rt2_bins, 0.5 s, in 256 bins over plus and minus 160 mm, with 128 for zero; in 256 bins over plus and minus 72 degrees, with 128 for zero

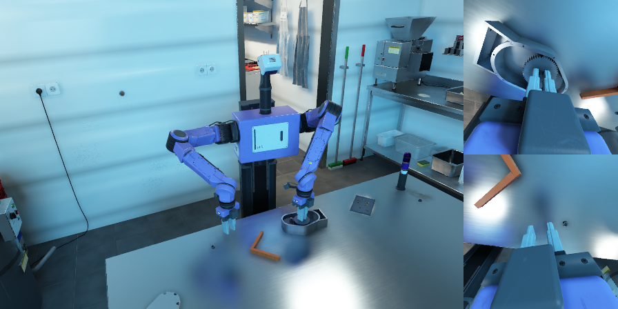R 502 -319 87, 0 0 -100, 50 -87 0, 26. L 494 25 70, -1 -2 -100, 44 -90 2, 11. Base. Camera 1581 -510 964, -88 18 -43, 22 97 -5

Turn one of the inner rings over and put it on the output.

0 128 128 128 128 128 128 184 127 128 128 128 128 134 255 128 128 128
